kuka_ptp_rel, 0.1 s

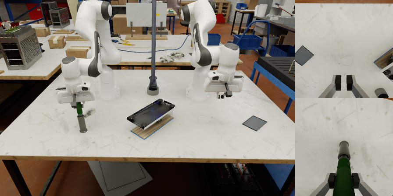R joints -6 -3 -4 147 0 36 -21, 498 -437 184, 0 1 -100, 19 -98 -1, 31. L joints -51 -19 50 144 19 50 -15, 500 368 259, 1 0 -100, 0 -100 0, 10. Camera 1457 -22 805, -86 -1 -51, -2 100 0

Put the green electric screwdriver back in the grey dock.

R: PTP_REL {A1 -0.01, A2 0.10, A3 -0.01, A4 0.01, A5 0.01, A6 -0.12, A7 -0.03}
R: GRIP(20.5)
L: GRIP(9.9)
